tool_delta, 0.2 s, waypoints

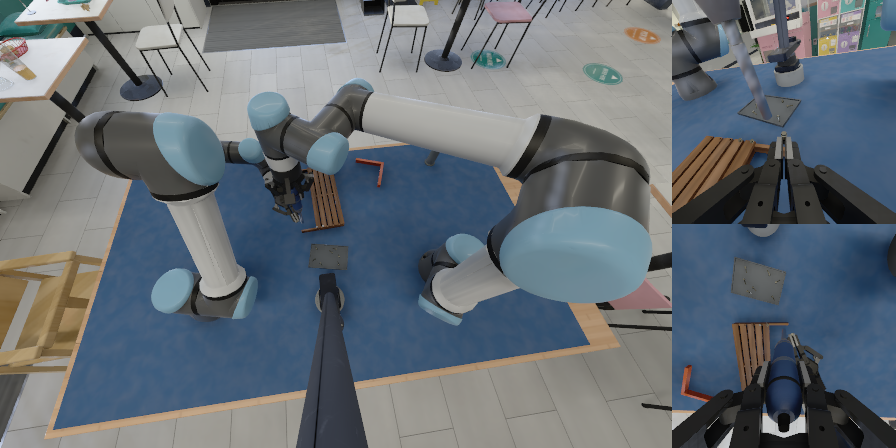R -125 563 367, 0 100 0, -98 0 -18, 30. L -159 772 401, 48 35 -80, -88 21 -43, 2. Camera 843, 0 90 43, 100 0 0

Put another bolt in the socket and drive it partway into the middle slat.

R500499498500500500470 L495494497501509486498
